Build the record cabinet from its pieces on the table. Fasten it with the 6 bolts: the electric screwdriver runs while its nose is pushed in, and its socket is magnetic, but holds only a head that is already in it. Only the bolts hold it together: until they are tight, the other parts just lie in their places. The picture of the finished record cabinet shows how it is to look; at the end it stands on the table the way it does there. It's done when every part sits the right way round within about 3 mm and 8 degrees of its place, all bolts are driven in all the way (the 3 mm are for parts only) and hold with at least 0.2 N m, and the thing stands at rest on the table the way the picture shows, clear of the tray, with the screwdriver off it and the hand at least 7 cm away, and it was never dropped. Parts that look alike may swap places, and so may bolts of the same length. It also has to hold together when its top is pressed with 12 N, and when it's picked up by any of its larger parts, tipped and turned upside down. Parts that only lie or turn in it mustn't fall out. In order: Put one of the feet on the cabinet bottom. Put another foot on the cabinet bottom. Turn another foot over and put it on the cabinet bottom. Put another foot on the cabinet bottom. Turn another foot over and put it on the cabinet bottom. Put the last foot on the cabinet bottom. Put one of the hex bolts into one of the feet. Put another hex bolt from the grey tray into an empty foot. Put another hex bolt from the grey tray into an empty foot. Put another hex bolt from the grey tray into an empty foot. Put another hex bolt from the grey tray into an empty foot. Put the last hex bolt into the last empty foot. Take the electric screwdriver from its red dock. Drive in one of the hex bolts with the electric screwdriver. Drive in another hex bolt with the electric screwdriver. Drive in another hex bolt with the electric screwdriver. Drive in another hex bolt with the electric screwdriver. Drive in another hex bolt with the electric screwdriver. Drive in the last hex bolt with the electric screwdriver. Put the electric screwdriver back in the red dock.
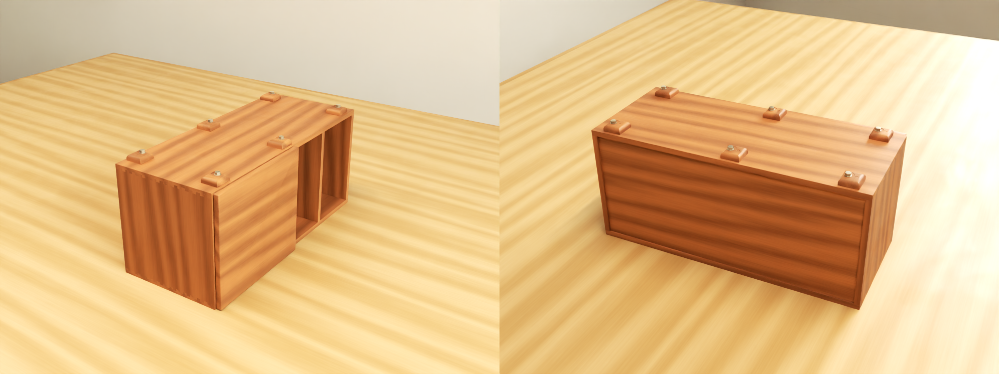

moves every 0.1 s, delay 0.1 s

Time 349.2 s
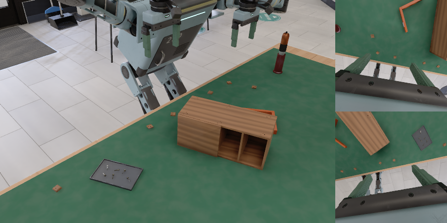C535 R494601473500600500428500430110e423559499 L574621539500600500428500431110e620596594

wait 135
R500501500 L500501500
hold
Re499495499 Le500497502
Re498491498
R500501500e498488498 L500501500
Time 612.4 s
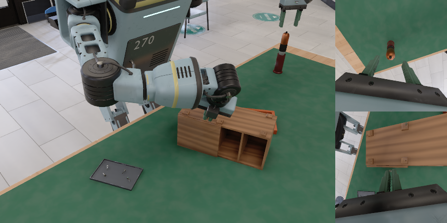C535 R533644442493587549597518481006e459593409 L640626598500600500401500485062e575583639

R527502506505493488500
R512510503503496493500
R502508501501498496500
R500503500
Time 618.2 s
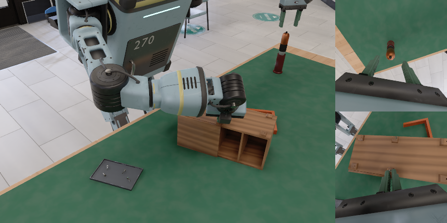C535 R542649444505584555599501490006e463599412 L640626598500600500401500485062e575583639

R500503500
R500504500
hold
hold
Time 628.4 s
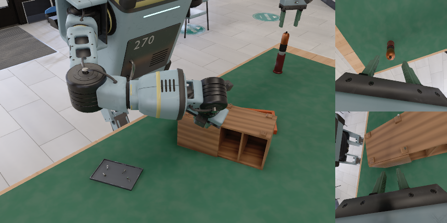C535 R523647436496583556584533457028e448596407 L640626598500600500401500485062e575583639

R452520490498526528500
R451521490497527529500
R452519489495527530500e474496499
R452518489494527531500
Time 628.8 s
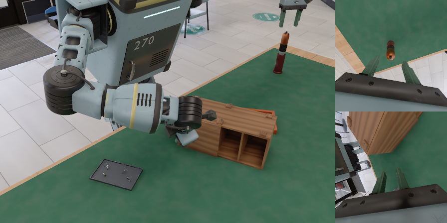C535 R502656432485580558541558430028e435596405 L640626598500600500401500485062e575583639

R451516489494527530500
R449517489493526530500
R449515487491525530500e475496502
R450513488491524529500
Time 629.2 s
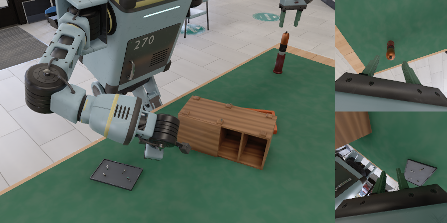C535 R480664427473576559482556419028e423595405 L640626598500600500401500485062e575583639

R451514488490523527500
R451517488490522527500
R455520488490519525500
R460524489491517522500e492503502
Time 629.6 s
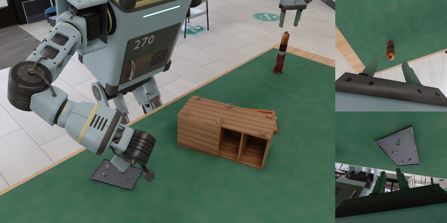C535 R459670422463571560437528428028e413595407 L640626598500600500401500485062e575583639

R472523492493513517500
R487519496495508511500
R496512499497503505500
R499505500
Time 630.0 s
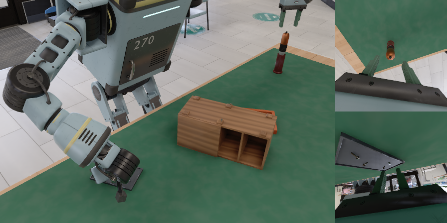C535 R446680419457567561419502441028e412597408 L640626598500600500401500485062e575583639

R500501500
R500500500500500500500
hold
hold
hold
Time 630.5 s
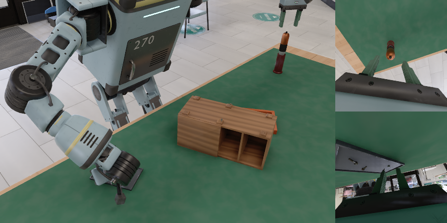C535 R446681419457567560419500442028e412597408 L640626598500600500401500485062e575583639

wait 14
R501502500500501500487
R501505501500502501500
R501507501500502501500
R501506500
R501505500
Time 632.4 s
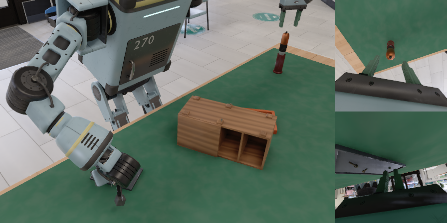C535 R446683419457567561418499443015e413599408 L640626598500600500401500485062e575583639

R500505500
hold
R500502500
R500501500500500500485
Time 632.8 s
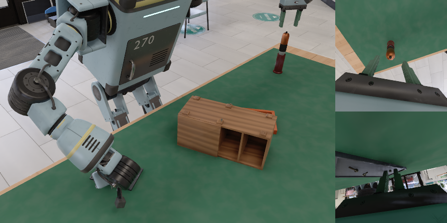C535 R447684419458567561418499443015e414599408 L640626598500600500401500485062e575583639

hold
hold
hold
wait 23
R499498500
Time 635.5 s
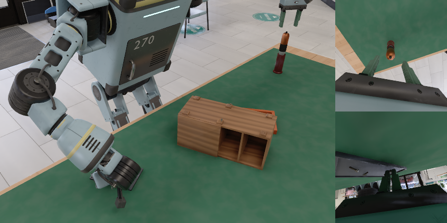C535 R447684419458567561418500443006e414600408 L640626598500600500401500485062e575583639

R500493501500500499500
R504481503503494493500
R510470506507487487500
R521468511510481480500
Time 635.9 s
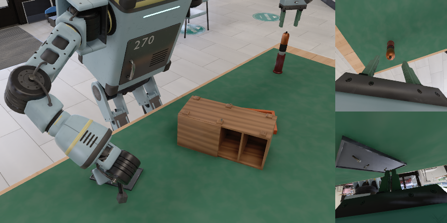C535 R448679420459568560421507439006e412598408 L640626598500600500401500485062e575583639

R531473516513476476500e506491497
R535479519514473474500
R536483520513472473500
R534485520513472473500
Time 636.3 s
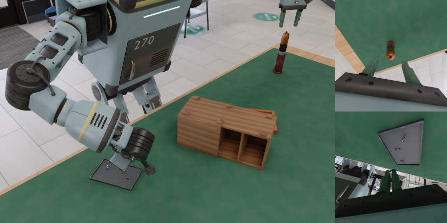C535 R461668427462571559457543420006e413594407 L640626598500600500401500485062e575583639

R533485519513472474500
R532486518512471474500
R531486518512471474500e518499498
R531485517511471474500
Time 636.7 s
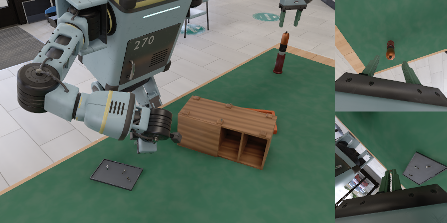C535 R475662435466575556514563424006e420595406 L640626598500600500401500485062e575583639

R532483517511470474500
R530484517511470475500
R530483517510470475500
R530482517509469475500e523499500
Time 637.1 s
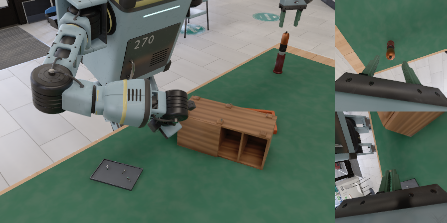C535 R489654442470578555567558453006e429595405 L640626598500600500401500485062e575583639

R532481518509469475500
R533481518509469476500
R534481519508469476500
R535484520508469477500e533500505
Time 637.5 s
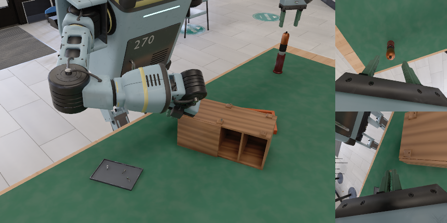C535 R503646450474581552595531499006e440596406 L640626598500600500401500485062e575583639

R536490520507471479500
R526501515505478484500
R512510508503486489500
R503509502501494494500
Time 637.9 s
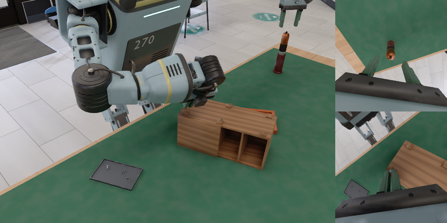C535 R515644457477584550593503537006e453597408 L640627598500600500401500485062e575583639

hold
R500500500500500500500
hold
hold
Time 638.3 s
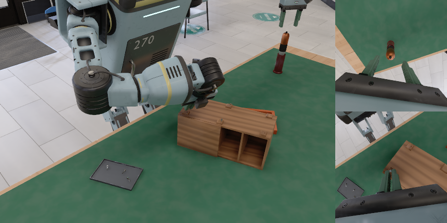C535 R516645457479584550592500540006e453599409 L640626598500600500401500485062e575583639

hold
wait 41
R500502500
R500505500
R500507500
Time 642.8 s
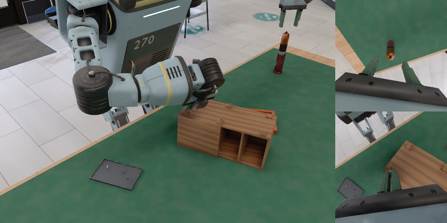C535 R515646457478584550592500540006e453599409 L640626598500600500401500485062e575583639

R500505500
R500503499
R500503499
R500503500
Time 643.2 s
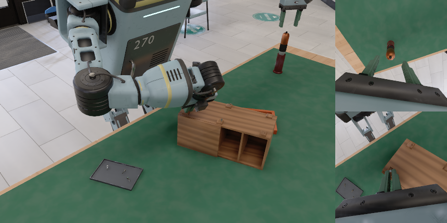C535 R515648457478584550592500540006e453600409 L640626598500600500401500485062e575583639

R501503500
hold
R500503500
hold
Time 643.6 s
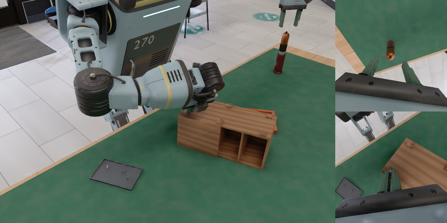C535 R516649457478584550592500540006e453600409 L640626598500600500401500485062e575583639

hold
R500504500
hold
hold
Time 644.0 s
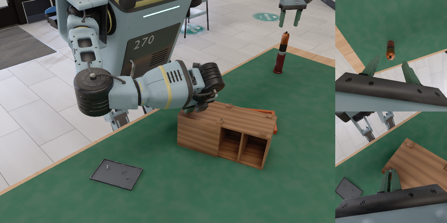C535 R516649457478584550592500540006e453601409 L640626598500600500401500485062e575583639

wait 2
R499503500
R499500500
R499498500
hold
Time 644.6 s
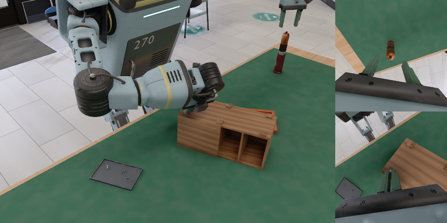C535 R516649457478584550592500540006e453601409 L640626598500600500401500485062e575583639

hold
R500501501
R500503500
R500504500
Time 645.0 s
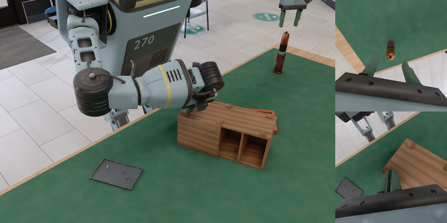C535 R515649458478584550592500540006e453600409 L640626598500600500401500485062e575583639

R500504500
hold
hold
hold
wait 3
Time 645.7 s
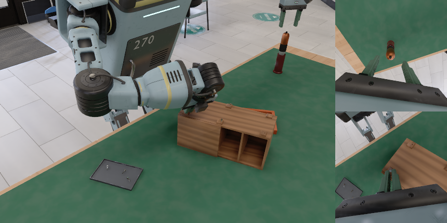C535 R515649457478584550592500540006e453601409 L640626598500600500401500485062e575583639

R500503500
R500501500
R500498500e501495499
hold
R500499499
R500501499
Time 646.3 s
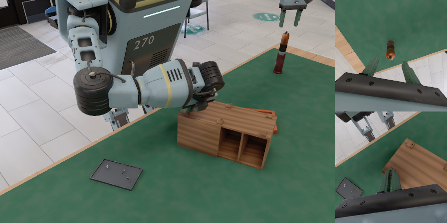C535 R515648457478584550592500540006e453599409 L640626598500600500401500485062e575583639

R500502500
R500503500
R500504500
hold
